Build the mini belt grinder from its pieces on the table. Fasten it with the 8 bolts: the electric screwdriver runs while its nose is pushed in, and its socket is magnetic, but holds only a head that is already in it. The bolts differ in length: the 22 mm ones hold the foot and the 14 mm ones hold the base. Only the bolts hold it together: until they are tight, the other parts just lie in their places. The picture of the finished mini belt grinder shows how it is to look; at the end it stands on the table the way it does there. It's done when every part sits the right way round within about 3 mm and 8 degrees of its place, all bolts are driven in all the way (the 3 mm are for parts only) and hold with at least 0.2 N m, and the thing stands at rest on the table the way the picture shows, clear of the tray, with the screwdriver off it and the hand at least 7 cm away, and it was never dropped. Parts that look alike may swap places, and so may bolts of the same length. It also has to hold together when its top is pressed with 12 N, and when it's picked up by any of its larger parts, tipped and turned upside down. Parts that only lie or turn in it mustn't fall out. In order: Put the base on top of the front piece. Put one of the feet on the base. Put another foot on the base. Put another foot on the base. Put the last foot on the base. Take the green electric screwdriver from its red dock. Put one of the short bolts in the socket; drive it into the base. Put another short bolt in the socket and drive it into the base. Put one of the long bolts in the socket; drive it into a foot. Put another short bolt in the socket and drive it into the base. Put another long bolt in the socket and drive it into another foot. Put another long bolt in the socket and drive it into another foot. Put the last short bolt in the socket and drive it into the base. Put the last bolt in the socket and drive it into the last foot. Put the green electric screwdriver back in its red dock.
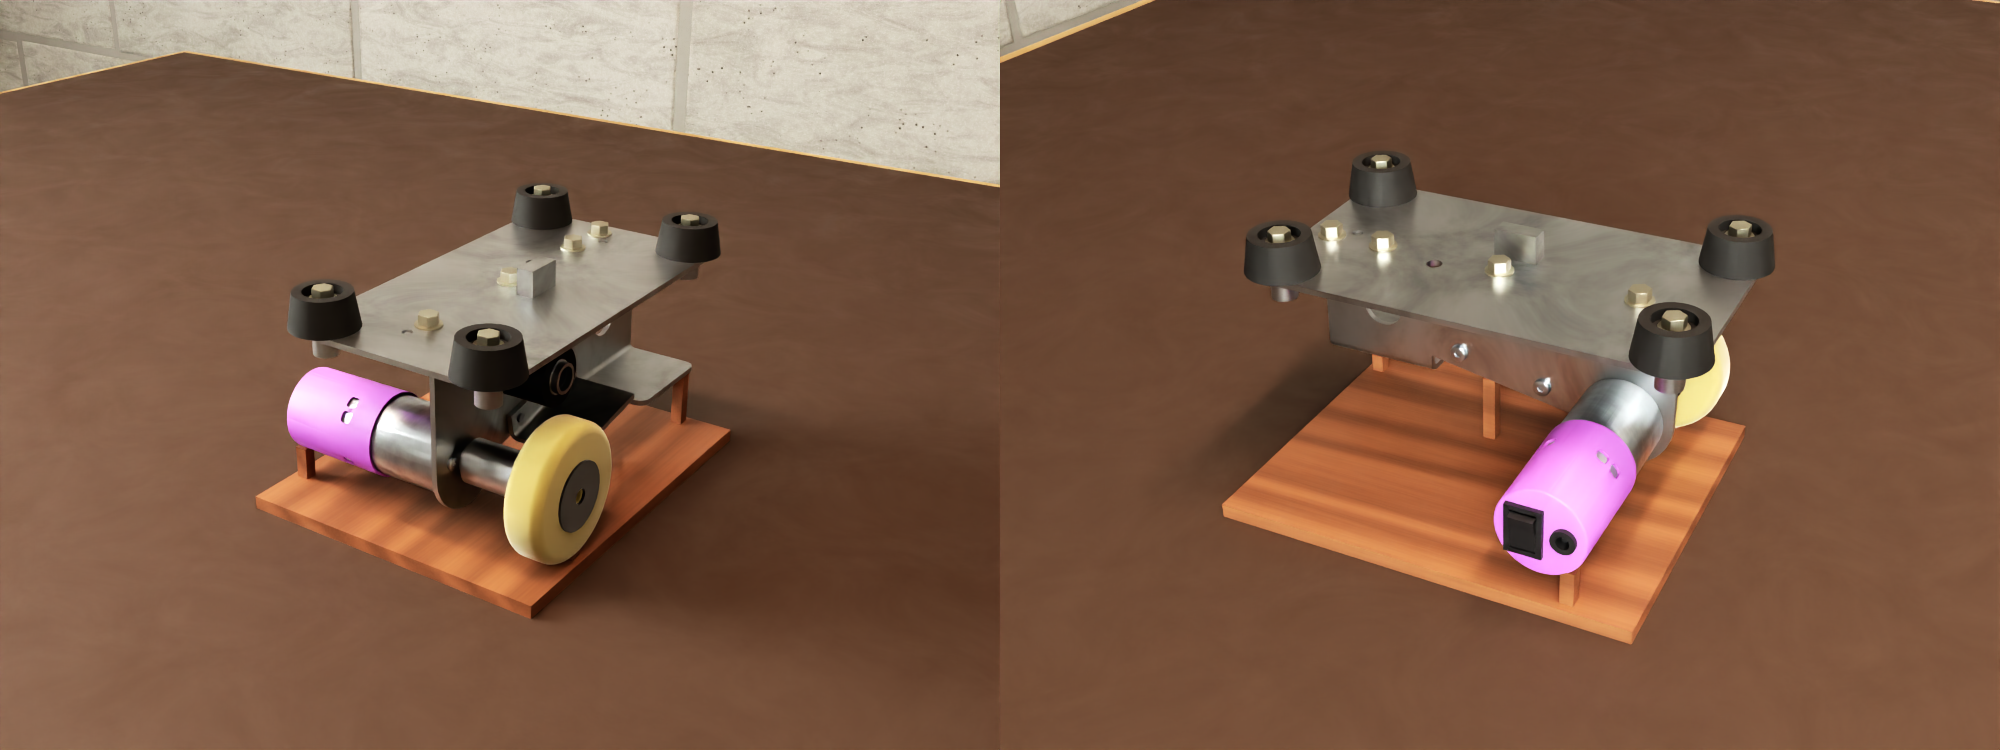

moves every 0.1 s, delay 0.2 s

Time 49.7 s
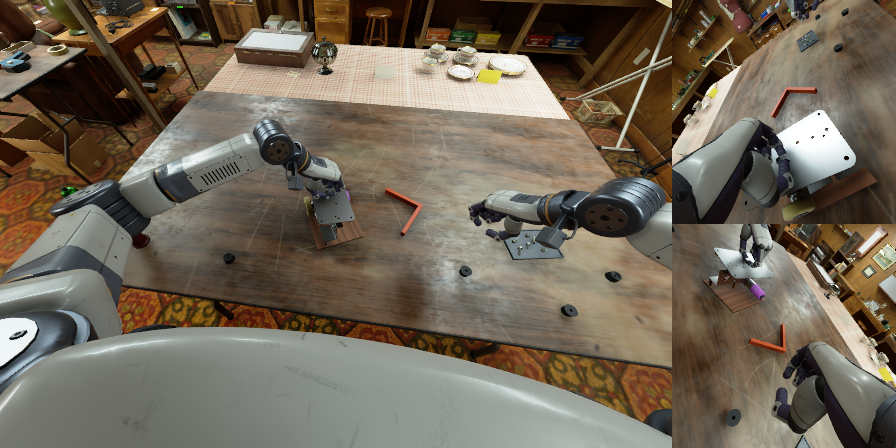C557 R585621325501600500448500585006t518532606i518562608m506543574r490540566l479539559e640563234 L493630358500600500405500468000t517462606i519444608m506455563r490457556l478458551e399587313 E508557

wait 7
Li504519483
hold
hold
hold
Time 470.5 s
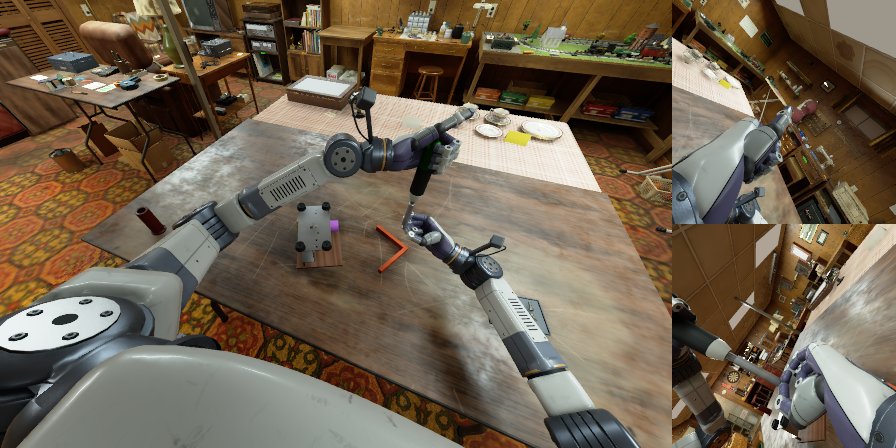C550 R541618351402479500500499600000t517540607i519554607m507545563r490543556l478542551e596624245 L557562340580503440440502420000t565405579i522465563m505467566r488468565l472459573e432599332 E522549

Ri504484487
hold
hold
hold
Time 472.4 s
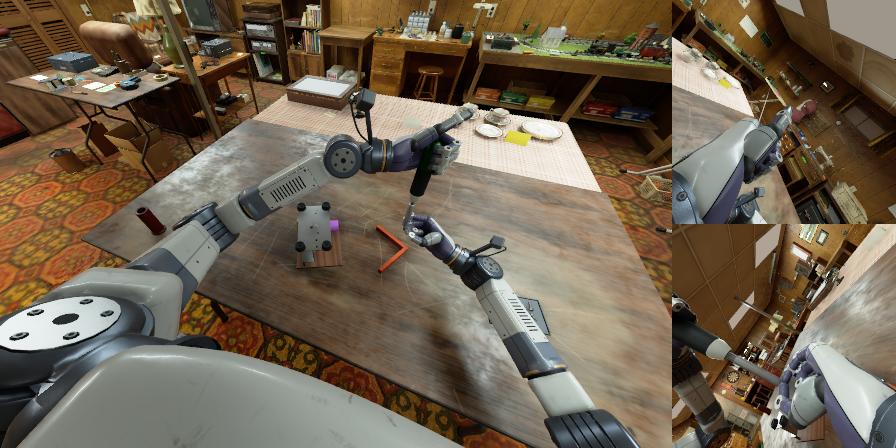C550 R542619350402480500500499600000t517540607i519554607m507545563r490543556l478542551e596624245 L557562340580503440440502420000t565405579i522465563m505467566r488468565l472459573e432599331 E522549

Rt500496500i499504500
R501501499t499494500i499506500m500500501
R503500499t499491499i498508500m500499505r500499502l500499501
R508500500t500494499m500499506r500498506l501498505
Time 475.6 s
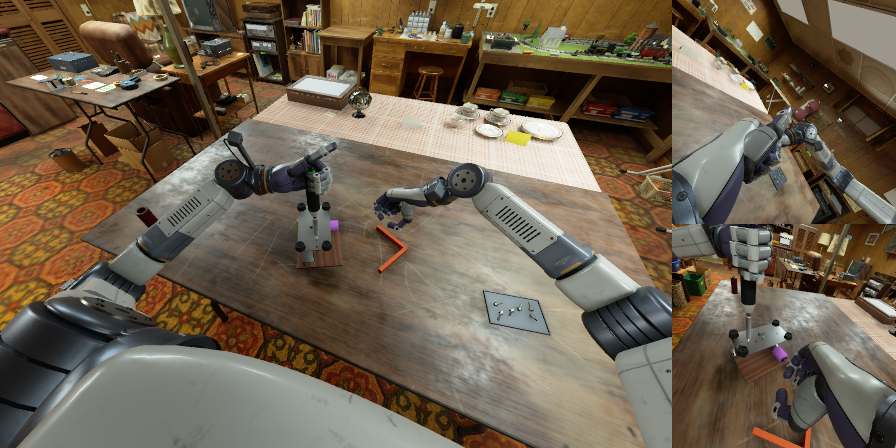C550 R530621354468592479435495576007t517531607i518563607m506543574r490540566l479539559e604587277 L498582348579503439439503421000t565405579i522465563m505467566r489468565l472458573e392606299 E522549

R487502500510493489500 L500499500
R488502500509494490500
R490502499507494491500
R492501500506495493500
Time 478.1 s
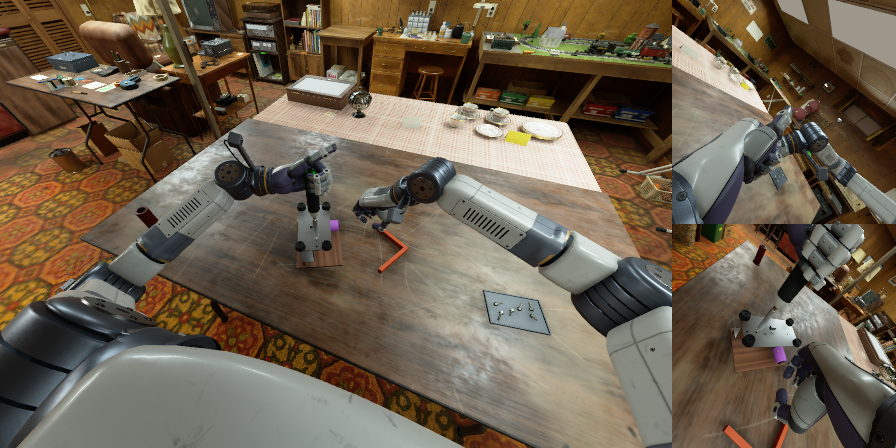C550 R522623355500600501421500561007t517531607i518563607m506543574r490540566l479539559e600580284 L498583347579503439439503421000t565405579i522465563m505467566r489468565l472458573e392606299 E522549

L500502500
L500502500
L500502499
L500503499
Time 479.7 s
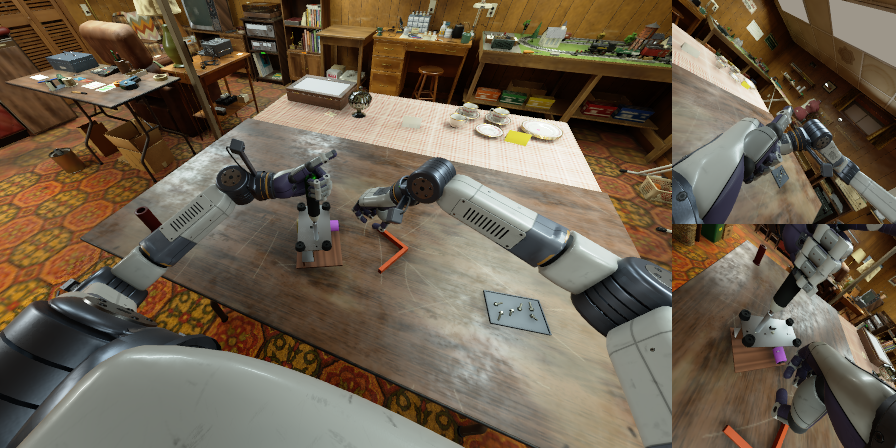C550 R522623355500600501421500561007t517531607i518563607m506543574r490540566l479539559e600580284 L498586347579503439439503421000t565405579i522465563m505467566r489468565l472458573e393608297 E522549

hold
L500501500
L500503499
L500504499
L500504500
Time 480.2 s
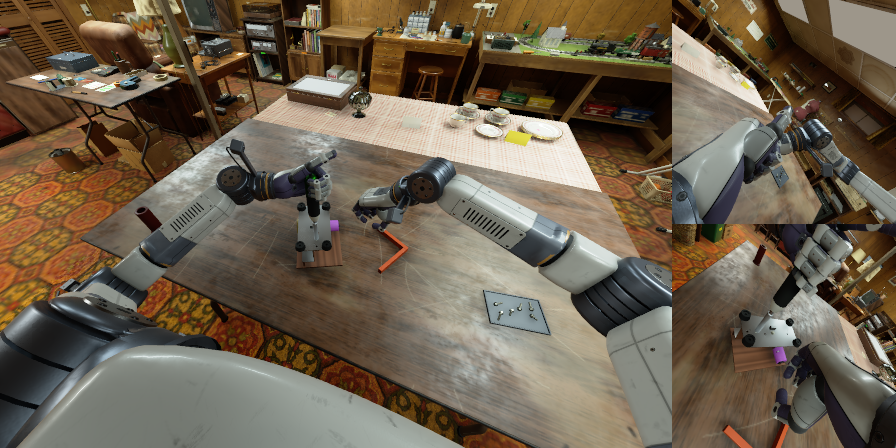C550 R522623355500600501421500561007t517531607i518563607m506543574r490540566l479539559e600580284 L498586347579503439439503421000t565405579i522465563m505467566r489468565l472458573e393608297 E522549

L500504501
hold
hold
hold
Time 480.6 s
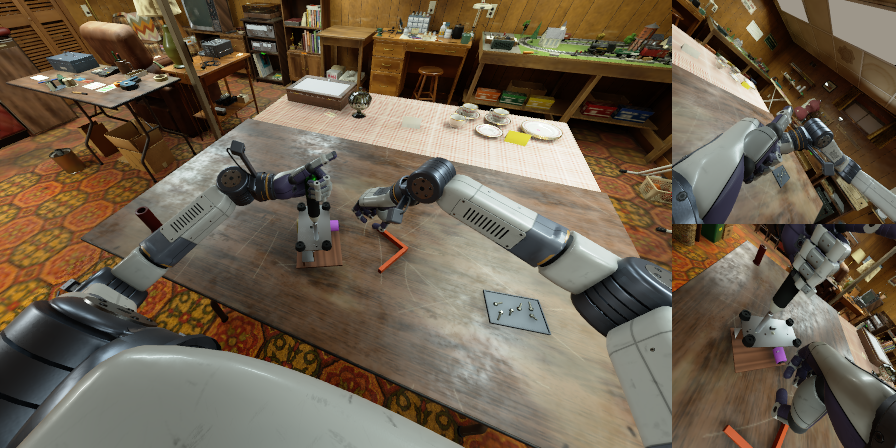C550 R522623355500600501421500561007t517531607i518563607m506543574r490540566l479539559e600580284 L498587347579504439439504421000t565405579i522465563m505467566r489468565l472458573e393608297 E522549

hold
Le506510496
L499504501m500496493
hold
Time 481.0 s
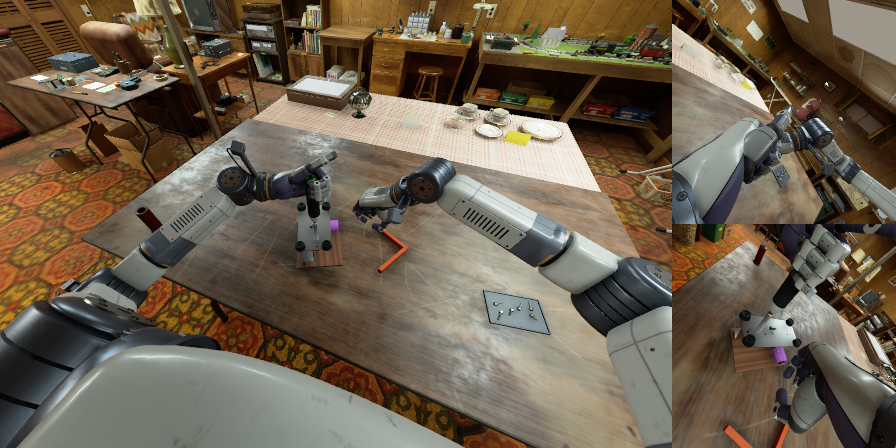C550 R522623355500600501421500561007t517531607i518563607m506543574r490540566l479539559e600580284 L498587347579504439439503421000t565405579i522465563m505467566r489468565l472458573e393608297 E522549

hold
hold
L500504501
hold
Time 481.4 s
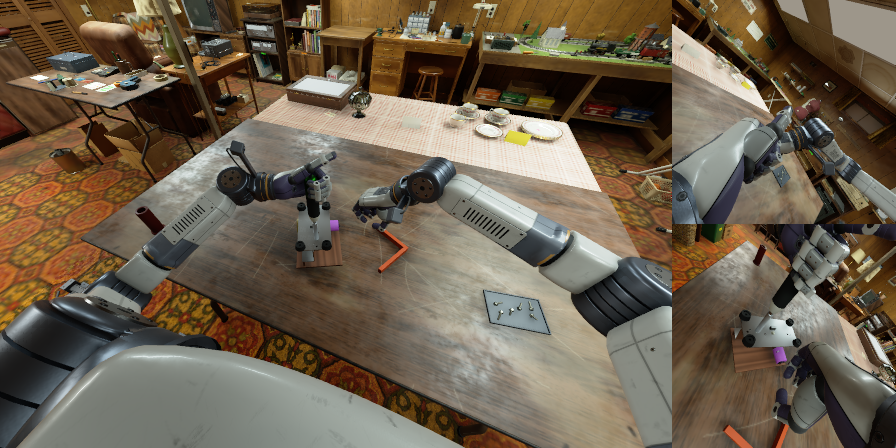C550 R522623355500600501421500561007t517531607i518563607m506543574r490540566l479539559e600580284 L498587347579504439439504421000t565405579i522465563m505467565r489468565l472458573e394610297 E522549

L500504501
L500504501
hold
L500504500
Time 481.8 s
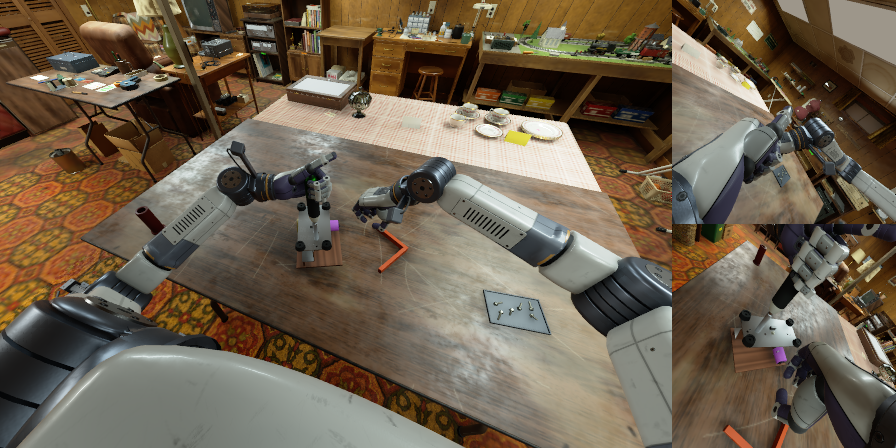C550 R522623355500600501421500561007t517531607i518563607m506543574r490540566l479539559e600580284 L498587347579504439439503421000t565405579i522465563m505467565r489469565l472458573e394610297 E522549

hold
L500504501
hold
L500504501
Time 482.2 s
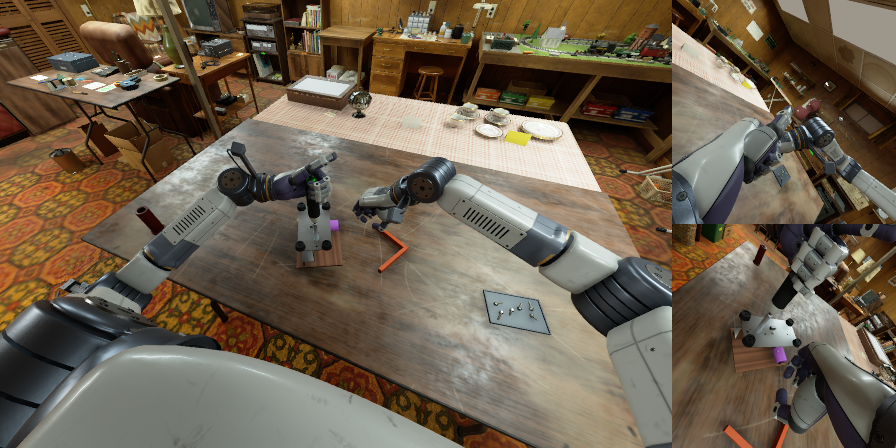C550 R522623355500600501421500561007t517531607i518563607m506543574r490540566l479539559e600580284 L498587347579504439439504421000t565405579i522465563m505467565r489468565l472458573e394610297 E522549

hold
L499504501
hold
L500504501
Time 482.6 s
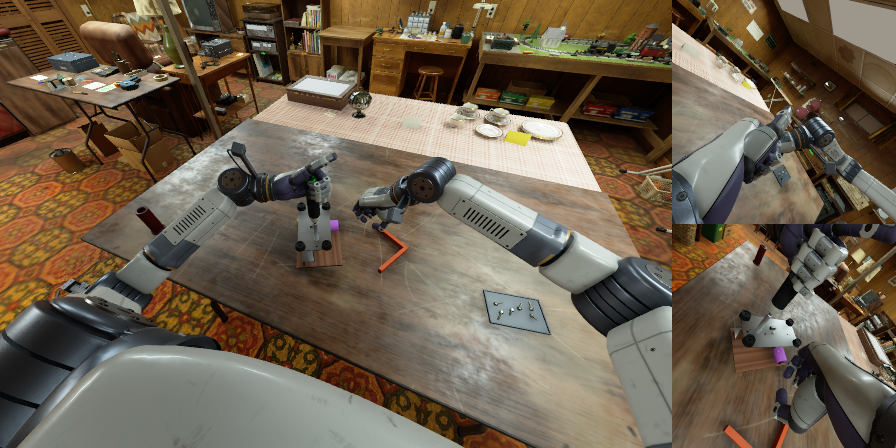C550 R522623355500600501421500561007t517531607i518563607m506543574r490540566l479539559e600580284 L498588347579504439439503421000t565405579i522465563m505467565r489469565l472458573e394610297 E522549

hold
L500505501
hold
hold
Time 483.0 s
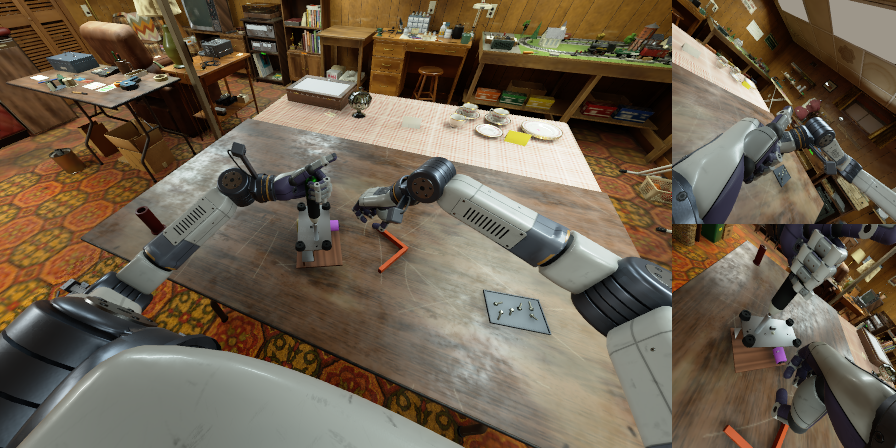C550 R522623355500600501421500561007t517531607i518563607m506543574r490540566l479539559e600580284 L498588347579504439439503421000t565405579i522465563m505467565r489469565l472458573e394611297 E522549

hold
hold
hold
L500504500
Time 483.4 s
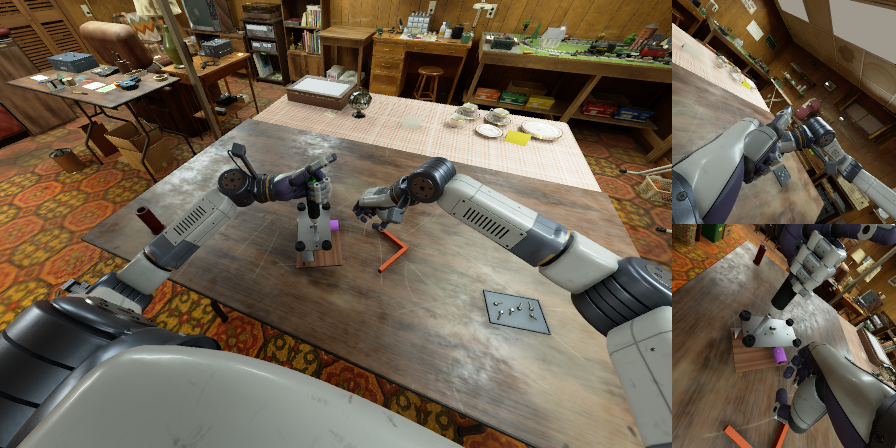C550 R522623355500600501421500561007t517531607i518563607m506543574r490540566l479539559e600580284 L498588347579504439439503421000t565405579i522465563m505467565r489469565l472458573e394611296 E522549

hold
hold
L500504501
hold
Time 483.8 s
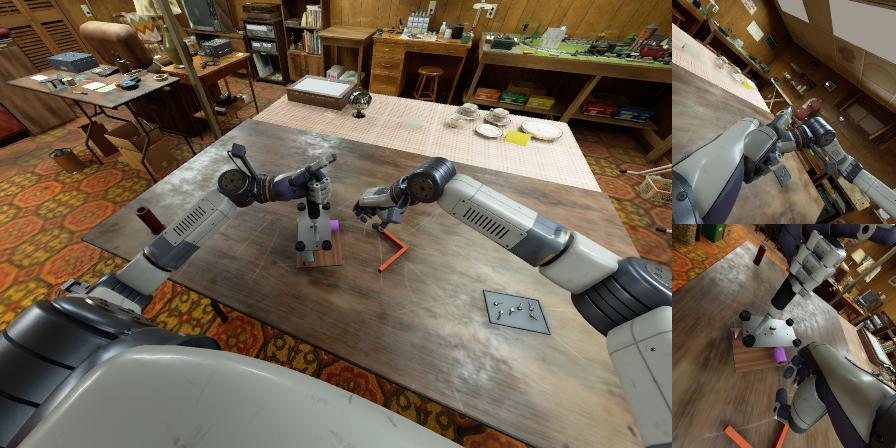C550 R522623355500600501421500561007t517531607i518563607m506543574r490540566l479539559e600580284 L498588347579504439439504421000t565405579i522465563m505467565r489468565l472458573e394611296 E522549

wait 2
L500505501
hold
R506501498500502500500 L500504501
R515502495500504500500
R525503490500507500500 L500504500
R533504487500510500500
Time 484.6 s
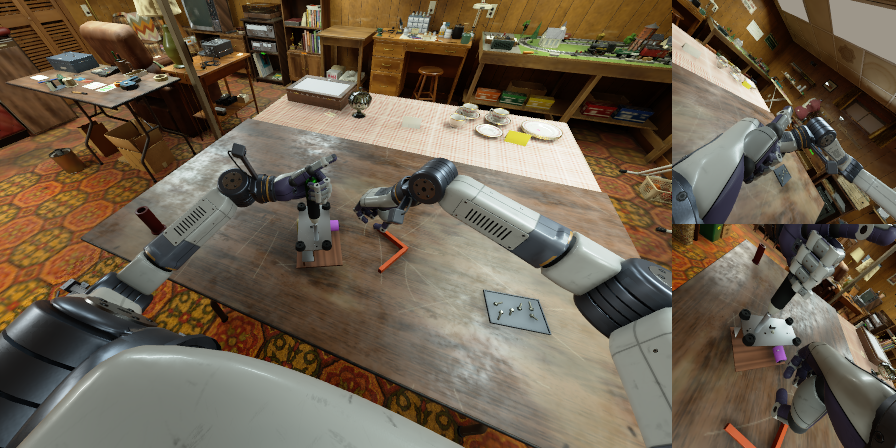C550 R523623355501600501422500562007t517531607i518563607m506543574r490540566l479539559e601580284 L498588347579504439439504421000t565405579i522465563m505467565r489468565l472458573e394611296 E522549

R539504484500511500500
R542504482499512500500
R543504482499513500500
R543503482499513500500e528496466
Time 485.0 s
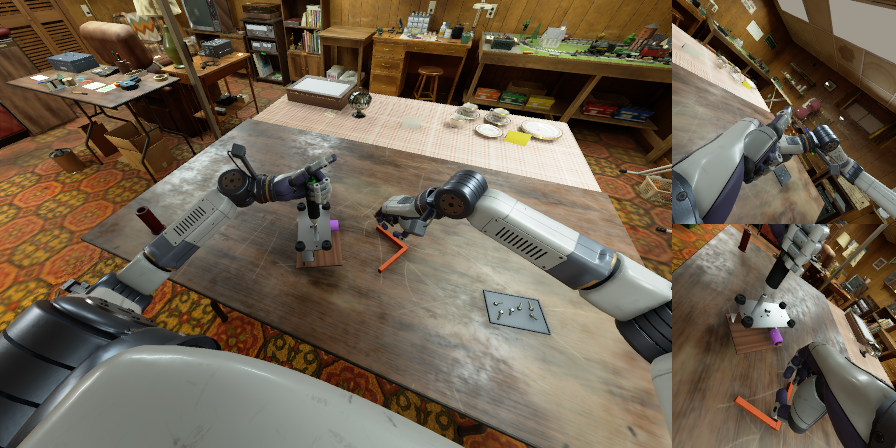C550 R537624349501600501431499572007t517531607i518563607m506543574r490540566l479539559e610581275 L498588347579504439439504421000t565405579i522465563m505467565r489468565l472458573e394611296 E522549

R543502483500512500500
R545502483500513500500
R546503482499513500500
R546503482499513500500
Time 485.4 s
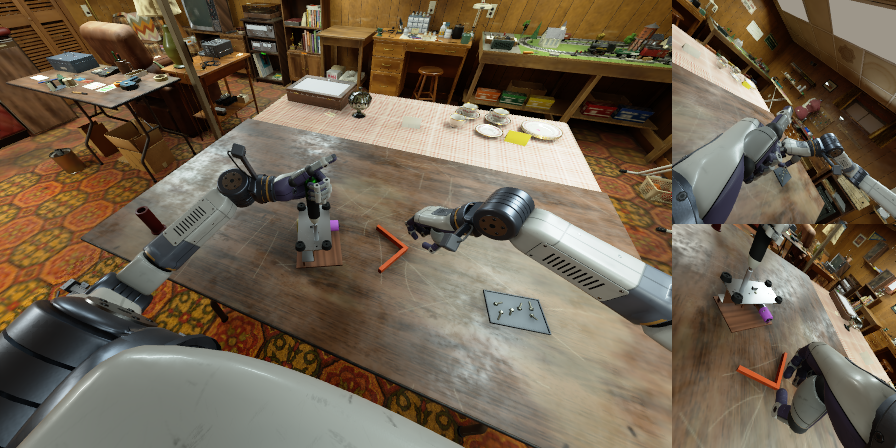C550 R555625341500600501445499584007t517531607i518563607m506543574r490540566l479539559e622581261 L498588347579504439439504421000t565405579i522465563m505467565r489468565l472458573e394611296 E522549

R545505482499512500500
R544506482500512500500
R543508483500512500500e513491464
R543510483499512500500
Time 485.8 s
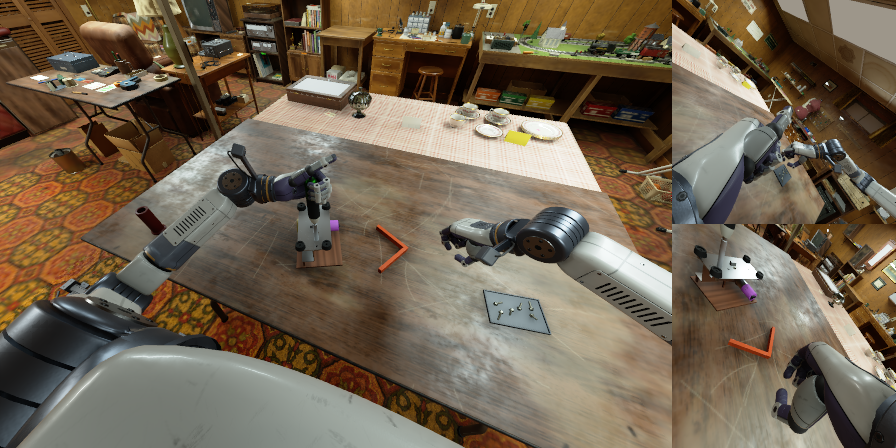C550 R574627333500600500462500592007t517531607i518563607m506543574r490540566l479539559e630579245 L498588347579504439439504421000t565405579i522465563m505467565r489468565l472458573e394611296 E522549

R543512484499513500500
R544514484500513500500
R544515483500512500500
R543516483500512500500
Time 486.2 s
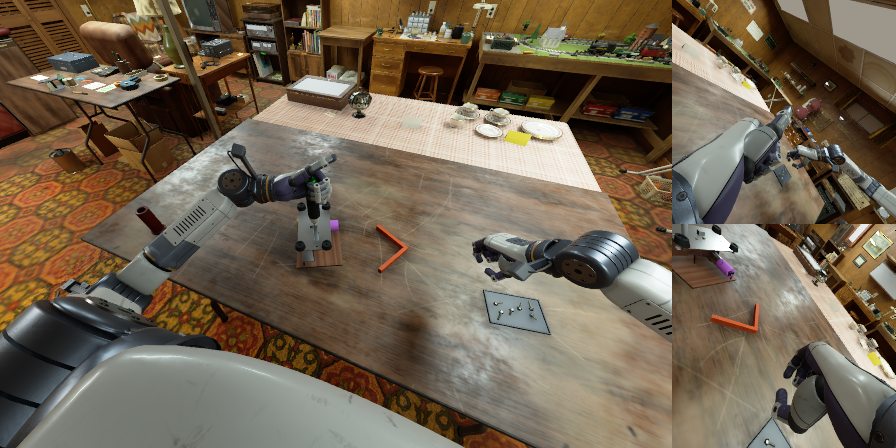C550 R591631326500600500479500598007t517531607i518563607m506543574r490540566l479539559e634576230 L498588347579504439439504421000t565405579i522465563m505467565r489468565l472458573e394611296 E522549

R542515483500512500500
R542515482500513499500
R542513483500512499500
R540512484500511500500
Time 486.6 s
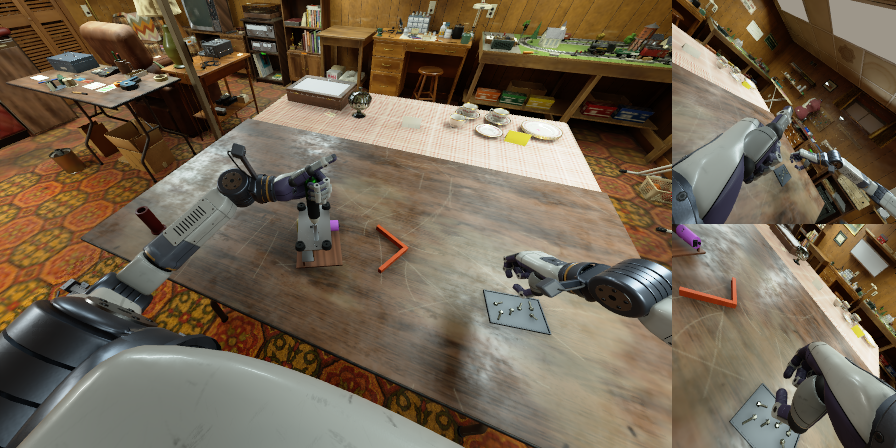C550 R609637319500600500496500600007t517531607i518563607m506543574r490540566l479539559e636574218 L498588347579504439439504421000t565405579i522465563m505467565r489469565l472458573e394611296 E522549

R536511486500510500500
R532512487499510500500
R528510489499509500500
R523508491500507500500
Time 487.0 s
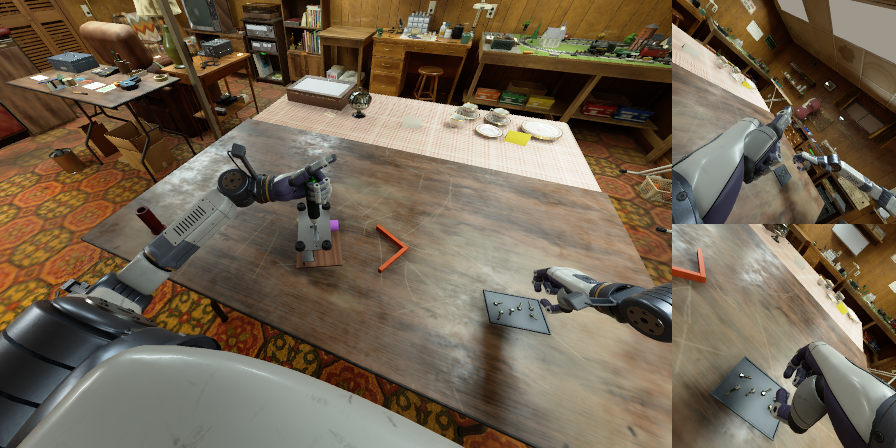C550 R625642312500600500511500599007t517531607i518563607m506543574r490540566l479539559e636572209 L498588347579504439439504421000t565405579i522465563m505467565r489469565l472458573e394611296 E522549

R519506493500505499500
R514505495500504499500
R509503497
R504502499500501500500
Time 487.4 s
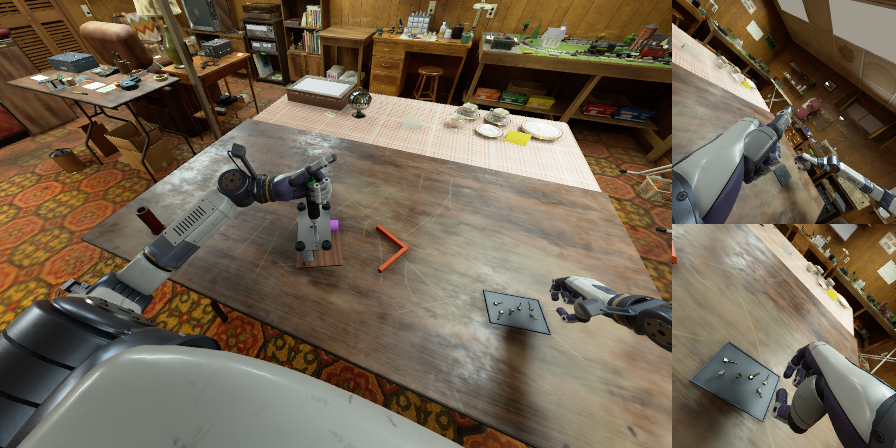C550 R634645308500600500521500598007t517531607i518563607m506543574r490540566l479539559e636570206 L498588347579504439439504421000t565405579i522465563m505467565r489469565l472458573e394611296 E522549

hold
hold
hold
hold
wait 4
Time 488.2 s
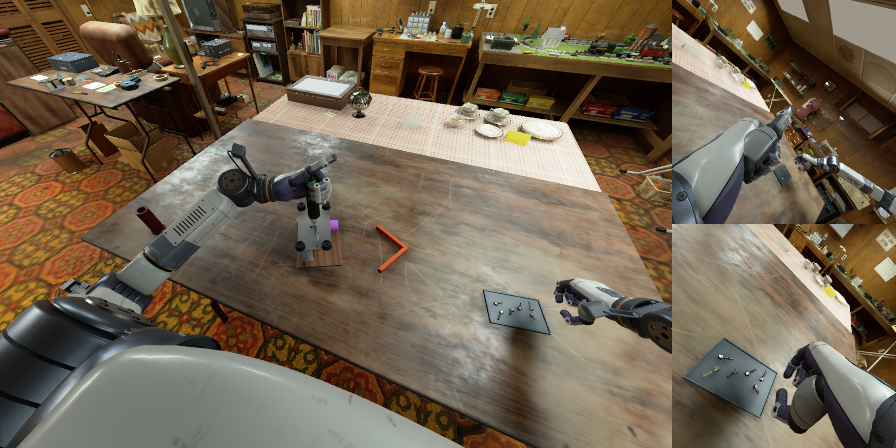C550 R636646307500600500522500597007t517531607i518563607m506543574r490540566l479539559e636570205 L498588347579504439439504421000t565405579i522465563m505467565r489469565l472458573e394611296 E522549

hold
hold
R500500501
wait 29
R499501501500499500500
R495503503500496500500
R491505506500493500500e501500507
R487508509500489500500
R484511511500486500500
R480514512500483500500
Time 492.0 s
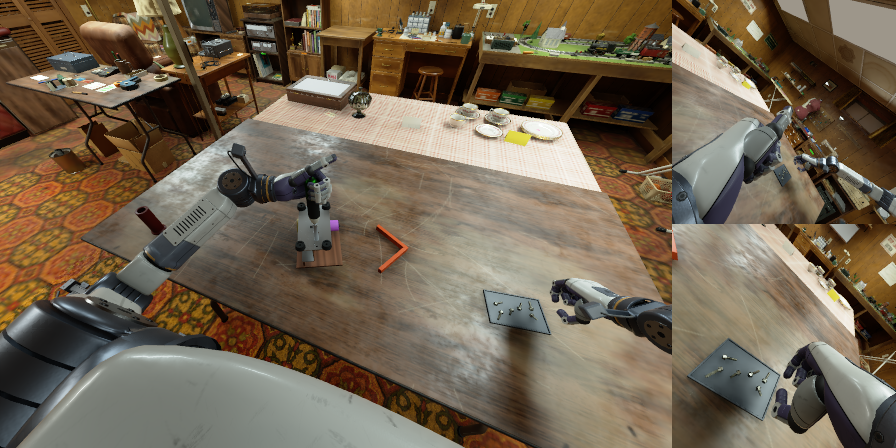C550 R634647308500600500517500599007t517531607i518563607m506543574r490540566l479539559e636570207 L498588347579504439439504421000t565405579i522465563m505467565r489469565l472458573e394611296 E522549

R479514512500482500500
R479514512500482500500
R480513512500483500500
R482512511500484500500
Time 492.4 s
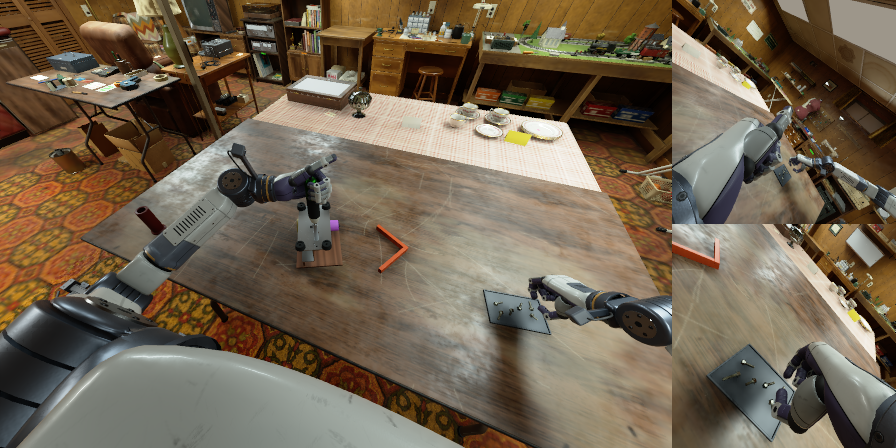C550 R627652313500600500495500600007t517531607i518563607m506543574r490540566l479539559e636573212 L498588347579504439439504421000t565405579i522465563m505467565r489469565l472458573e394611296 E522549

R484511510500486500500
R486510509500489500500
R489508507500491500500
R492506505500493500500
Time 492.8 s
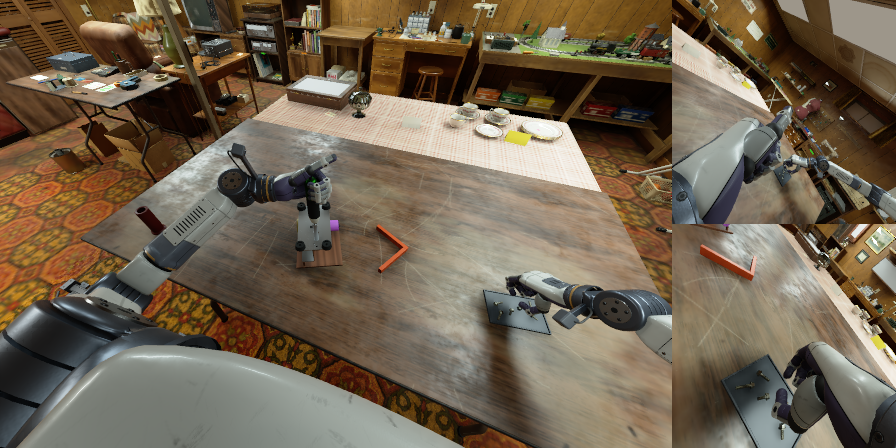C550 R619656317500600500472500596007t517531607i518563607m506543574r490540566l479539559e635578219 L498588347579504439439504421000t565405579i522465563m505467565r489469565l472458573e394611296 E522549

R494505504499494500500
hold
R499500502500499500500
hold
